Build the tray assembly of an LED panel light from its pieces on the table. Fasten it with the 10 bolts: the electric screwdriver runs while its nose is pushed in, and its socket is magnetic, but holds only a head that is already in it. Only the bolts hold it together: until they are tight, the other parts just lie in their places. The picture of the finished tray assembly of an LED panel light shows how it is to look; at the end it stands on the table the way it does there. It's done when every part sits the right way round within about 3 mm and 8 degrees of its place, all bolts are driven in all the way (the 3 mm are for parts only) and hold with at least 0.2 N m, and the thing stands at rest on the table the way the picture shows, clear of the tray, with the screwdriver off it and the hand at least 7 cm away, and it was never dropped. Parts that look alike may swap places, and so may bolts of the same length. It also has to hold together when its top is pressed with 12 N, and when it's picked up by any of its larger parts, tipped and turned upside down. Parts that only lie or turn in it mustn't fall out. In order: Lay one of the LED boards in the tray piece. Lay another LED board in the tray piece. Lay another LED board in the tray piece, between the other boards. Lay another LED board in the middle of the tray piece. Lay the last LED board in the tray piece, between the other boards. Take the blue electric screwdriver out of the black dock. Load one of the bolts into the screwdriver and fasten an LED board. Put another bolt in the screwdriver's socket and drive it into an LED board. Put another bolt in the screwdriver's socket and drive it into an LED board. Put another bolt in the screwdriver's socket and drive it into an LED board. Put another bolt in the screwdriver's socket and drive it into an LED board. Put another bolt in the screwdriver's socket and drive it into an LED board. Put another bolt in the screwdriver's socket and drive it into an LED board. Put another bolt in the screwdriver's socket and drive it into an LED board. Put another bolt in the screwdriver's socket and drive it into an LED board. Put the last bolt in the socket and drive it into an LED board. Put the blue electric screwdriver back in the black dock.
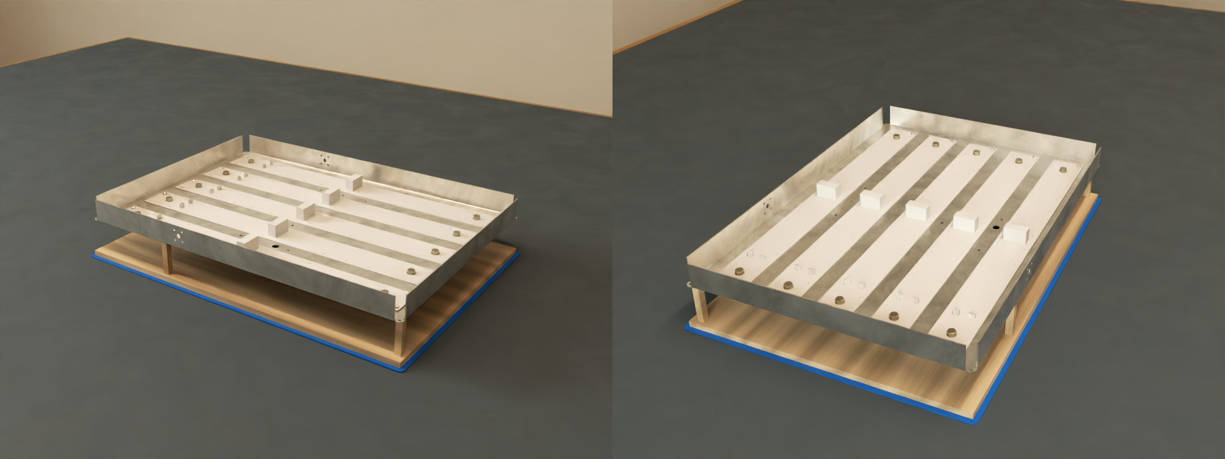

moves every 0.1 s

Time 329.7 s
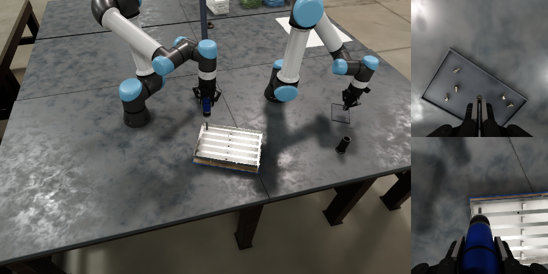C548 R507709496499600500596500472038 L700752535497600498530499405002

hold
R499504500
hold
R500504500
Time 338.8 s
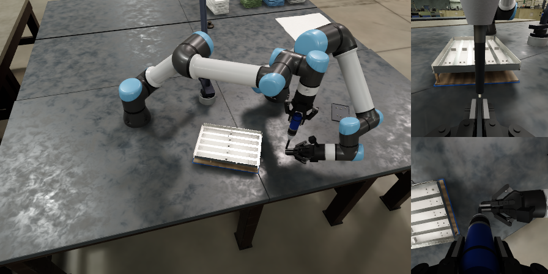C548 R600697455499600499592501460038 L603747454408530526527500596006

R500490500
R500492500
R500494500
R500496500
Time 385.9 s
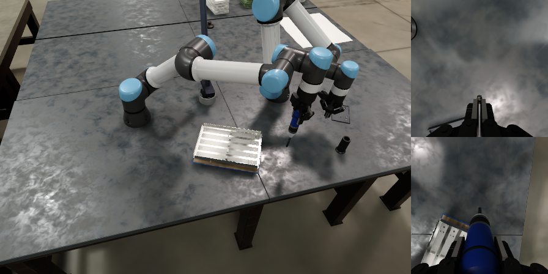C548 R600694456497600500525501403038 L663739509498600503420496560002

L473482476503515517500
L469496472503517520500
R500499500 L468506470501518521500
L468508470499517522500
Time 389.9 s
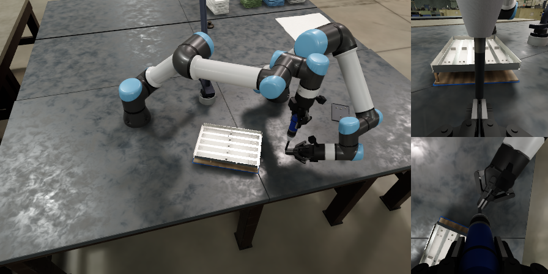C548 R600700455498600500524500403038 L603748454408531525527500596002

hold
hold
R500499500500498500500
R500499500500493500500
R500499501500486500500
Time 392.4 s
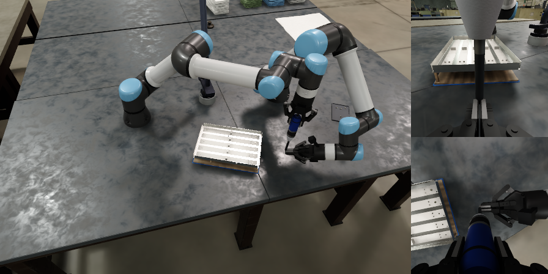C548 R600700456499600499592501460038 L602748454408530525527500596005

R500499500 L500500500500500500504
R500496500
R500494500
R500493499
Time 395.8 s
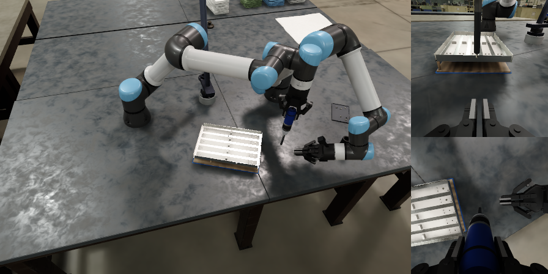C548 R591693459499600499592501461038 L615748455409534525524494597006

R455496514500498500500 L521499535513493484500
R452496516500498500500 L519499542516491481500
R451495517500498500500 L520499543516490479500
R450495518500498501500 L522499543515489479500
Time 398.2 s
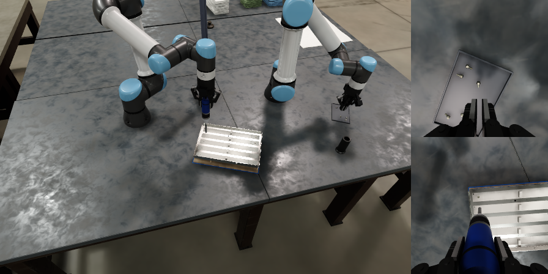C548 R505704488500600499596500472038 L694748532498600503400498491006

L501511501500499499500
L499508499
hold
hold
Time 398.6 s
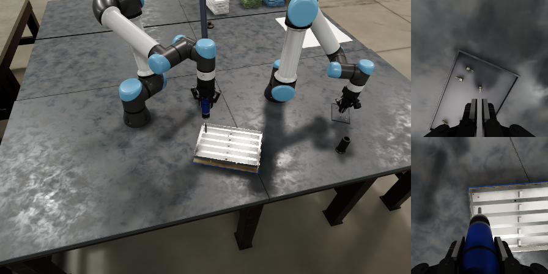C548 R505704488500600499596500472038 L695753532499600503401500489006

L500500500
hold
hold
hold
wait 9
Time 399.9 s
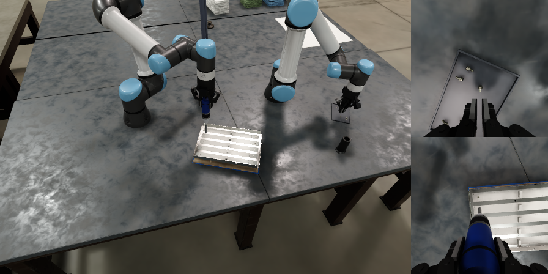C548 R505704488500600499596500472038 L695753532500600503401500489006

hold
hold
hold
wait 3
R500500498 L500504500
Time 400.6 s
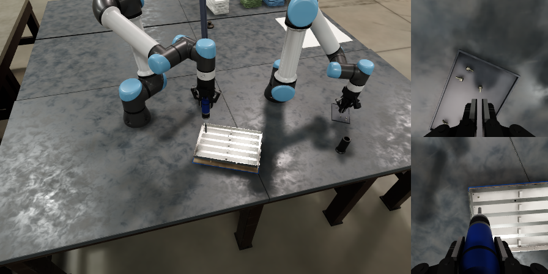C548 R505704488500600499596500472038 L695753532500600503401500489006

R499502495 L499510500
R498504495 L499513500
R498504496 L499512500
R499503498 L500509499
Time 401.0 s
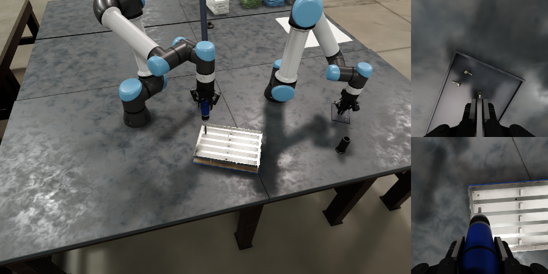C548 R505706486500600499596500472038 L695757532499600503401500489006

R499503499 L500506498
R500502500
L500502499
hold
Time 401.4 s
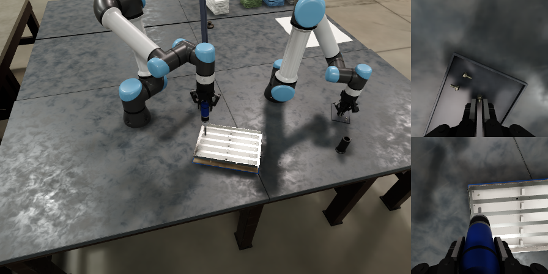C548 R505707486500600499596500472038 L695759531500600503401500489006

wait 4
R500499500
R500500500
R499500500
R498500501
R498501501
R499501500
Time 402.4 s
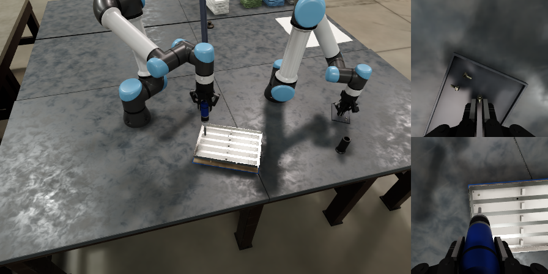C548 R504707486500600499596499472038 L695759531500600503401500489006

R501502499
R502502499
R501501500
hold
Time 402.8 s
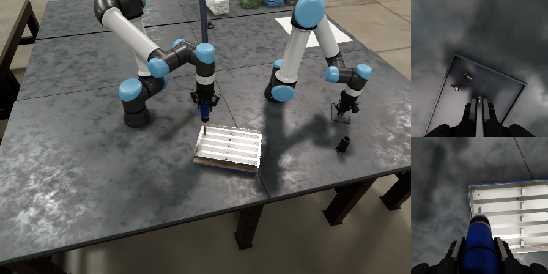C548 R505708486500600499596500472038 L695759531500600503401500489006

hold
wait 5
R500503500
R500504500
hold
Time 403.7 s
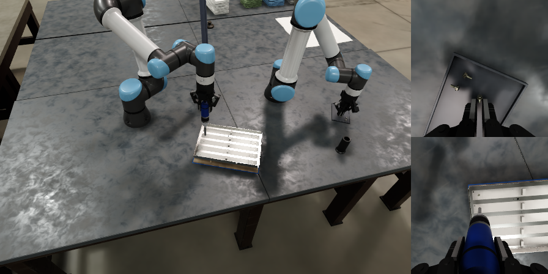C548 R505708486500600499596500472038 L695759531500600503401500489006

R500503500
hold
hold
hold
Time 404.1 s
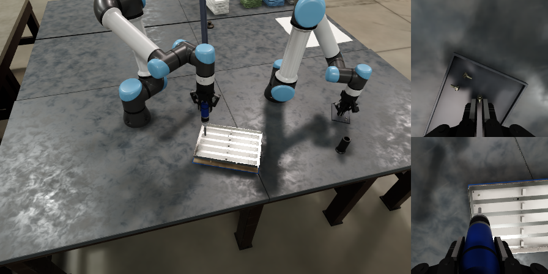C548 R505708486500600499596500472038 L695759531500600503401500489006

hold
hold
R500504501
L499502500500500500495
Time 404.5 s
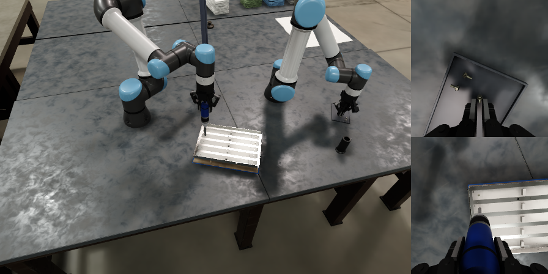C548 R505709486500600499596500472038 L695759531500600503401500489006

hold
R500504500
hold
R500504500 L500501500
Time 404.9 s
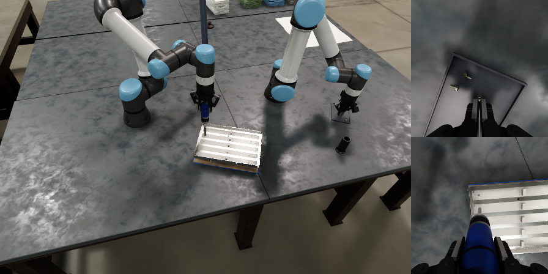C548 R505709486500600499596500472038 L694759531500600503401500489002

L500494500
R500504500 L500486500
L500483500
R499505500 L500485500
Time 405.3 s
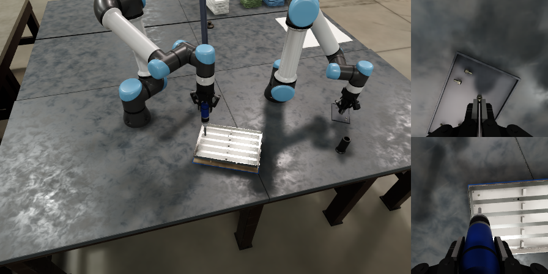C548 R505709486500600499596500472038 L694754531500600503401500489002

L500490500
hold
hold
hold
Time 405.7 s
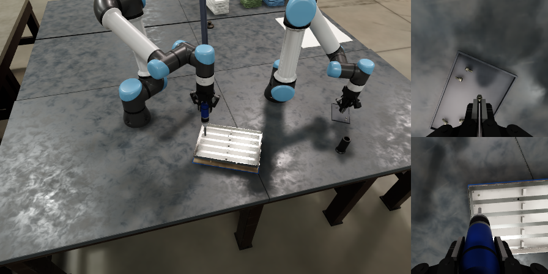C548 R504709486500600499596500472038 L694752531500600503401500489002

hold
hold
hold
R500505500
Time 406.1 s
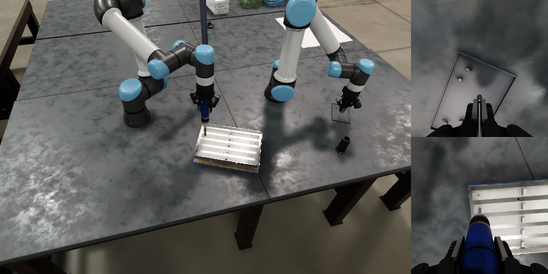C548 R504709486500600499596500472038 L694752531500600503401500489002

hold
hold
hold
hold
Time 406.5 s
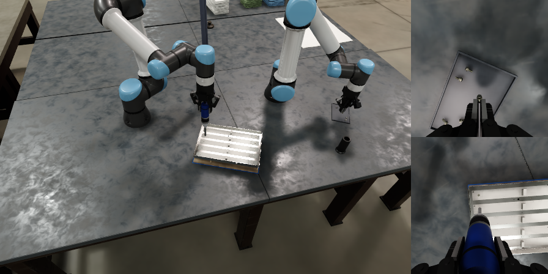C548 R505709486500600499596500472038 L694752531500600503401500489002

hold
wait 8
R500502501
R500499501
R500498501
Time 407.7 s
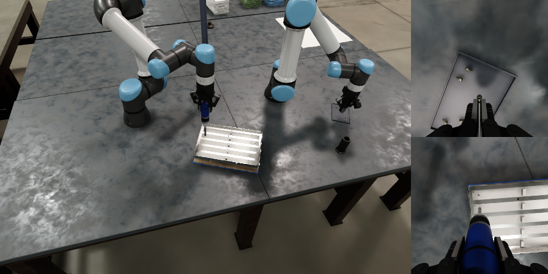C548 R505708486500600499596500472038 L694752531500600503401500489002

hold
hold
R500501500
hold
hold
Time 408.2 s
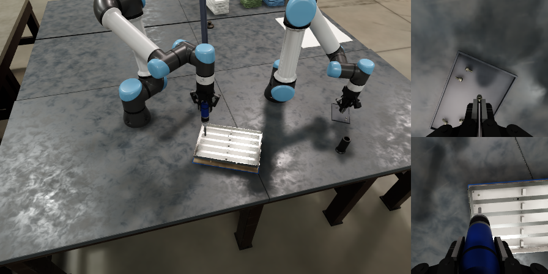C548 R505708486500600499596500472038 L694752531500600503401500489002

R500503500
R500504500
hold
R500503501
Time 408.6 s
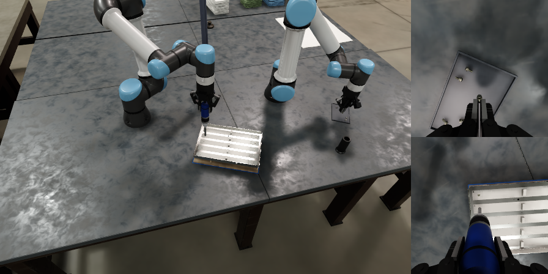C548 R505709486500600499596500473038 L694752531500600503401500489002

hold
hold
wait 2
R500503500
R500504500
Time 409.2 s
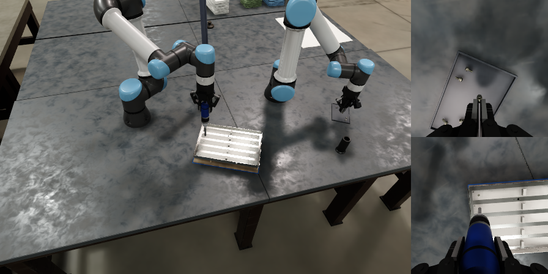C548 R505709486500600499596500472038 L694752531500600503401500489002

hold
R500504500
hold
hold
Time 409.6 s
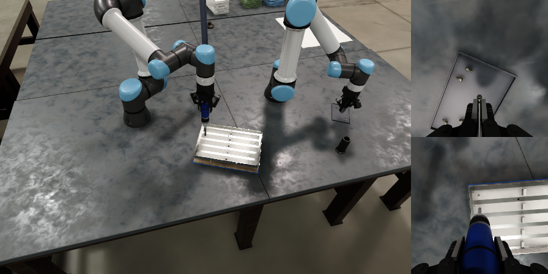C548 R505709486500600499596500472038 L694752531500600503401500489002

R500503500 L500498500
R500498500 L500490500
R499490501 L499481500500501500500
R499481501 L497471498500502501500
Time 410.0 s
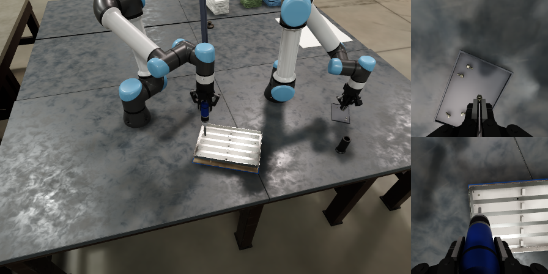C548 R504707487500600499596500472038 L694746531500600503400500490002

R501471500 L492467492501505504500
R505464497500501500500 L480470482501512509500
R511466495500503500500 L469480474501519514500
R522476493500507500500 L464493470501521516500
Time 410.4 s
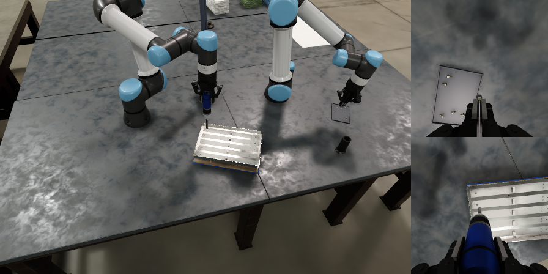C548 R508693485500600499595500469038 L684735523488599506401487511002

R533487490500510500500 L462503469500522517500
R541494487501513500500 L461507467498523518500
R546497486501514500500 L461508466496522519500
R548497485500515499500 L462508467496521519500
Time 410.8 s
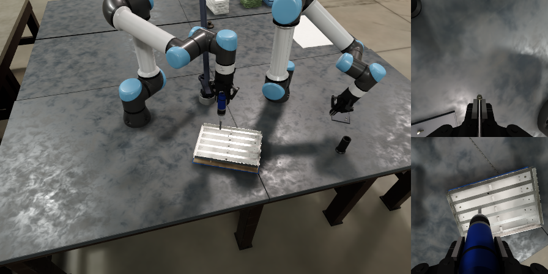C548 R526691479498600499587501451038 L667738509466593512417464542002

R550497484500516499500 L461507466494521519500
R550497484500516499500 L462506466493521519500
R551498483500516499500 L462507466492520520500
R550498484500515499500 L462507467491519521500
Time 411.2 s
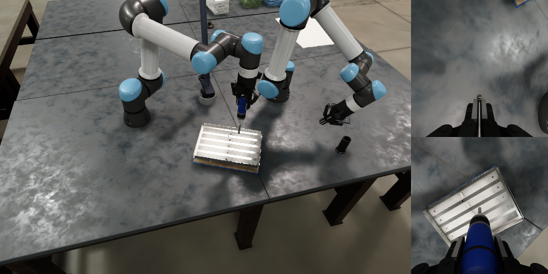C548 R545690473498600499575501433038 L653740496449585517442452565002

R549498484500515499500 L462507468489518521500
R549497485500516499500 L462507469488517521500
R549497486500516500500 L462507470488516520500
R550498485500516500500 L461506468487516521500
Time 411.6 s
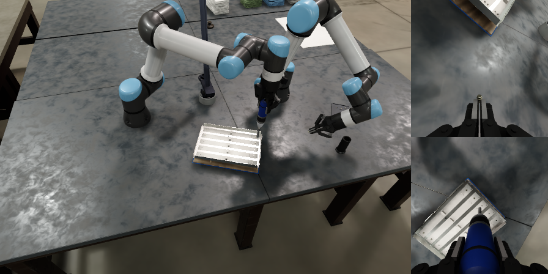C548 R569689466497600499554501416038 L634743481430568521481453586002

R550499484500515499500 L461506467486515521500
R550498485500515499500 L461507467485513521500
R547498487500514499500 L462506468484512521500
R543499487500513499500 L462505468484511522500
